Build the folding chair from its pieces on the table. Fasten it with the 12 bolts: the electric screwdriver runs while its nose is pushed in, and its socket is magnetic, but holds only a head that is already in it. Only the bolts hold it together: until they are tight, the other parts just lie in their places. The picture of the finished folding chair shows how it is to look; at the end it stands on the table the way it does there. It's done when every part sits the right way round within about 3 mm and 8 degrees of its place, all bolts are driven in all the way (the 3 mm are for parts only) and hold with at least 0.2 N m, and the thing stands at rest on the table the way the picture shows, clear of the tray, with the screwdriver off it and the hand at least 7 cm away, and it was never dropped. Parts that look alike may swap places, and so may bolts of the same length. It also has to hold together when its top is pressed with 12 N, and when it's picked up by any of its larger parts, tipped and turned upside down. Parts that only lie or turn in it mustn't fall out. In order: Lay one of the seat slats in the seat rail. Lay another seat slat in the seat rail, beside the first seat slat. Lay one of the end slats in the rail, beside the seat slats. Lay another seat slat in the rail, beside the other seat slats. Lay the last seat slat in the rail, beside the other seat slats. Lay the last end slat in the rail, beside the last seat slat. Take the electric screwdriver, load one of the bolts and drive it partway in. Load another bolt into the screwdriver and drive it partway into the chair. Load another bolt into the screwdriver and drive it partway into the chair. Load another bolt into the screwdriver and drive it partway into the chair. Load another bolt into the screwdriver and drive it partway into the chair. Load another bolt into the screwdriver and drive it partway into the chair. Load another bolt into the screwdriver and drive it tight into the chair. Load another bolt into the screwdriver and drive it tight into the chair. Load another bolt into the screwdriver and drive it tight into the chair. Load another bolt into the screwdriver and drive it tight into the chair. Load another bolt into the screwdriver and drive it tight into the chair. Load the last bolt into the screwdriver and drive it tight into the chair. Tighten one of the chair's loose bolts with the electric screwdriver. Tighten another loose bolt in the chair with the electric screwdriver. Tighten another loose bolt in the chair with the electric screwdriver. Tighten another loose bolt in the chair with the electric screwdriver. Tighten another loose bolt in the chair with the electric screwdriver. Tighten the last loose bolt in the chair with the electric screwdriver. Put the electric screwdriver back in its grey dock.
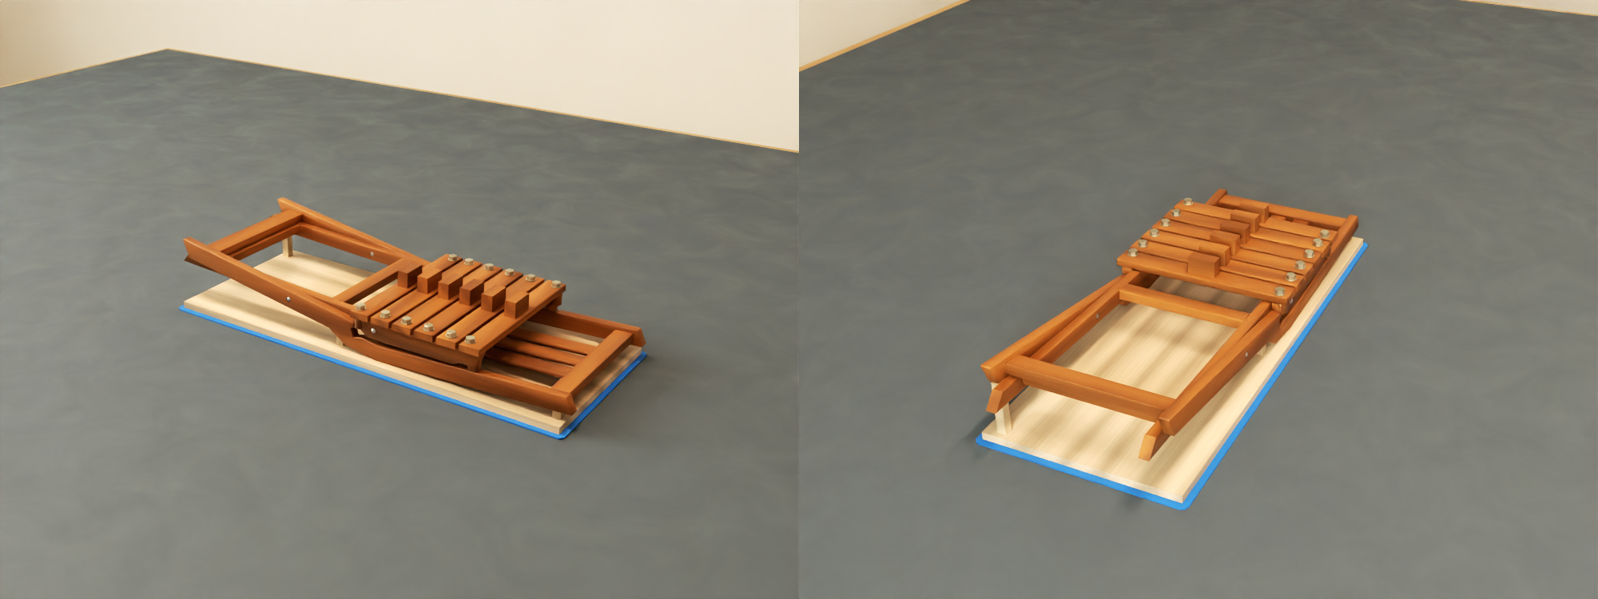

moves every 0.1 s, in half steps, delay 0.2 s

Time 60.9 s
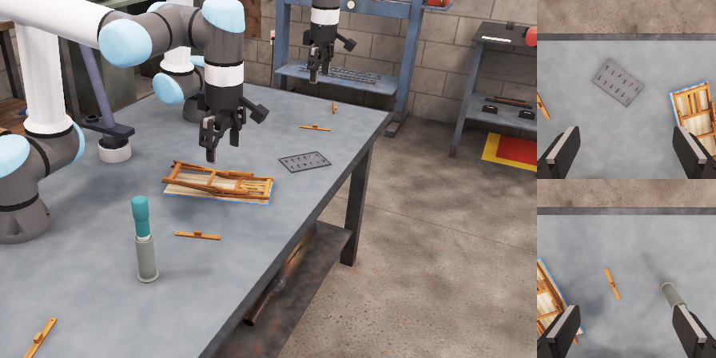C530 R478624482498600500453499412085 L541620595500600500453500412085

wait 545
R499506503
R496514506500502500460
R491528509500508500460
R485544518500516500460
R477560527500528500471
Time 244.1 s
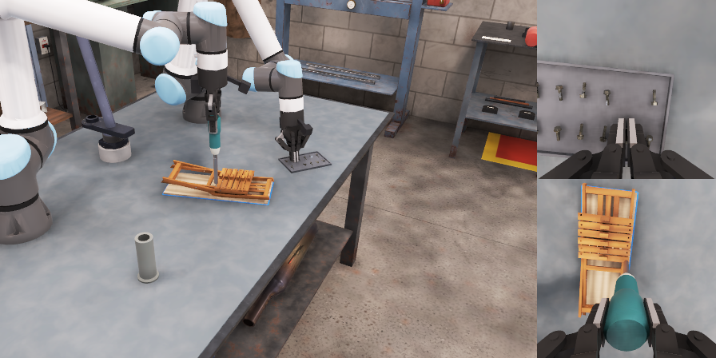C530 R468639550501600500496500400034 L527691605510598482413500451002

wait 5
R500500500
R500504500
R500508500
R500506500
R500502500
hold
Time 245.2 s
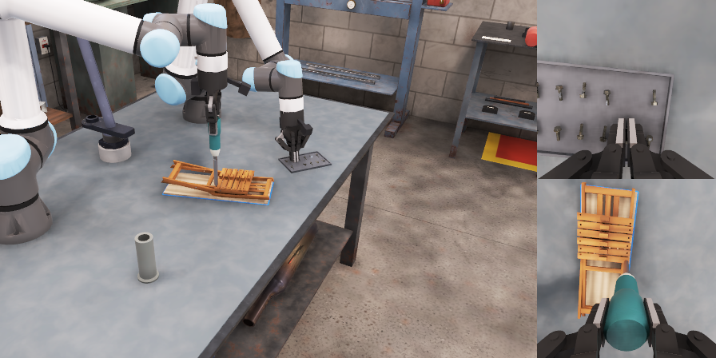C530 R467640550501600500496500400034 L527691605510598482413500451002

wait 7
L500502500
R500502500 L500496500
R500504500 L502488499
R500508500 L502472499501498502500
R500510500 L501460497500496506500
L501448489501486515500
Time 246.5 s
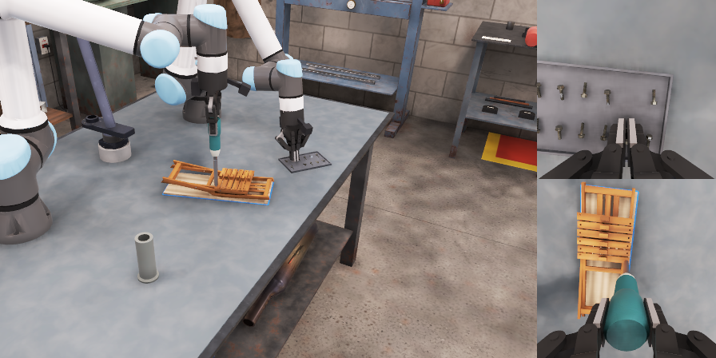C530 R468640550500600500496500400034 L528690605510598482413500451002

L501442478502476525500
R499508498 L504444467504470532500
L504448456506464538500
L502456451508460542500
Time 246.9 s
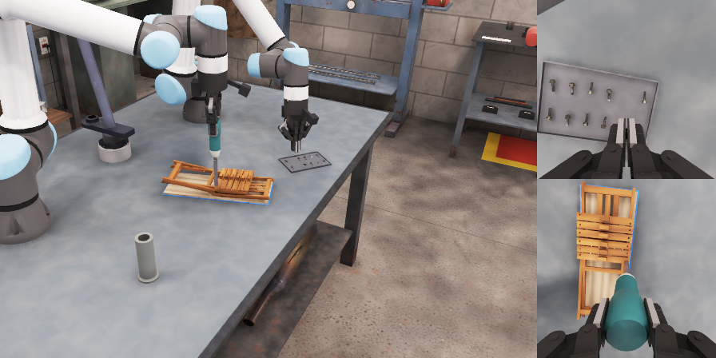C530 R468641550500600500496500400034 L528679602502599483419492442002

L501462447510460543500
L502468444515460544500
L504472442518460542500
L502476442522460541500
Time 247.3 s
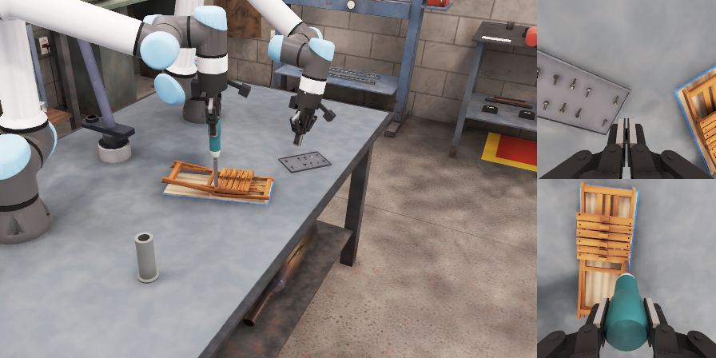C530 R468641550501600500496500400034 L528669592478597486444476421002

R500506500 L498480444525462542500
R500502500 L497488448527464542500
R496498501499500498500 L499498454528466539500
R481500500500500487500 L498512463527470535500
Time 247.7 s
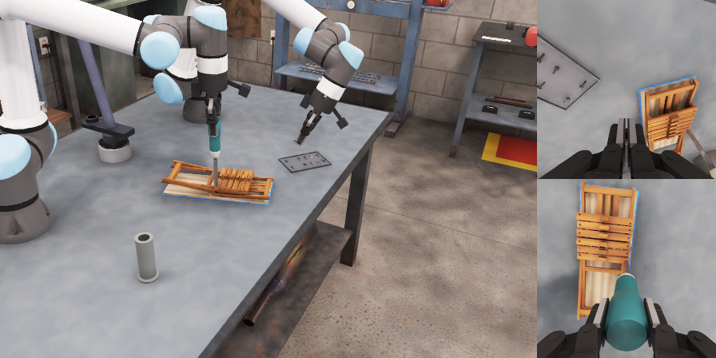C530 R468641550500600500496500400034 L529663580454588491477479405002

R464502499501500478500 L497522472523476530500
R453506499503500470500 L498532482517484520500
R447510499503500465500 L501534491510492511500
R444514498502500463500 L501526496
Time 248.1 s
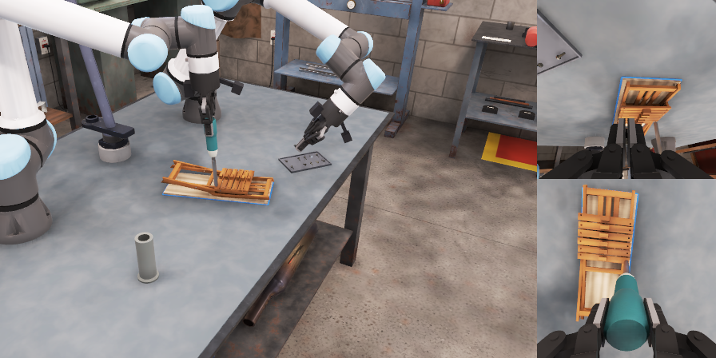C530 R464641550509600500496500400034 L528665572434575495503496400002

R446518495503500465500 L499516498
R454518496502500474500 L500506500
R465514497501500483500
R483502499500500494500
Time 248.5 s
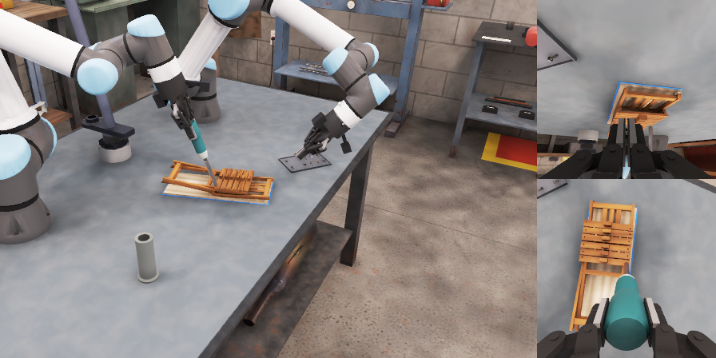C530 R452643549538592502496503400034 L528670570431572496506500400002

R497488499
R506472498
R506468498
R504480499
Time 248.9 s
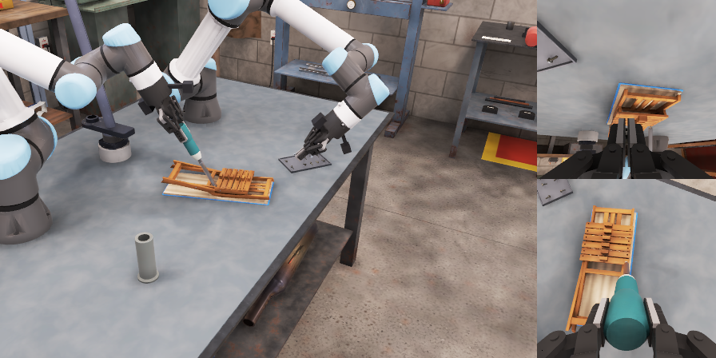C530 R447644549546589502497504400034 L528670571431572496506500400002

hold
hold
hold
L499500498
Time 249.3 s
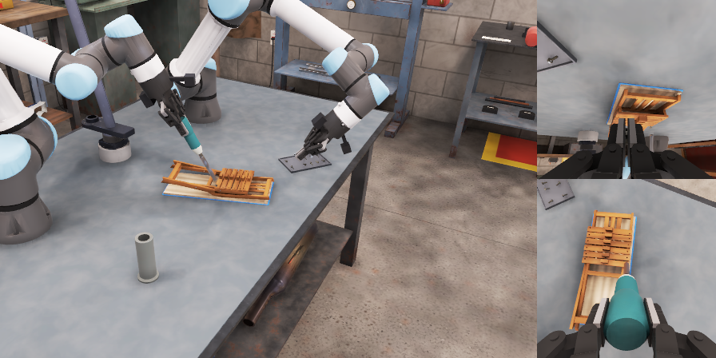C530 R448640548546589502497504400034 L528670571431572496506500400002

hold
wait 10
R498496501
R496488499
R496474499502502499500
